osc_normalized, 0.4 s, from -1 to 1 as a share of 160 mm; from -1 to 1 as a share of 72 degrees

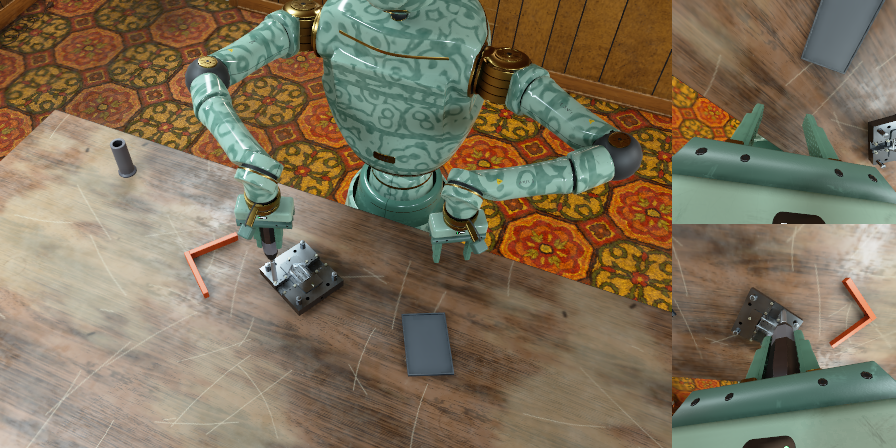R 586 -91 176, 0 0 -100, 34 -94 0, 29. L 427 260 122, 0 -1 -100, 51 -86 1, 56. Base. Camera 1304 407 1279, -57 -27 -77, -41 91 -2

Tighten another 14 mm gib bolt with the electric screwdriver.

[-0.008, -0.004, -0.049, 0.000, 0.000, 0.000, 0.66, 0.000, 0.000, 0.000, 0.000, 0.000, 0.000, -0.01, 0.000, 0.000, 0.000]
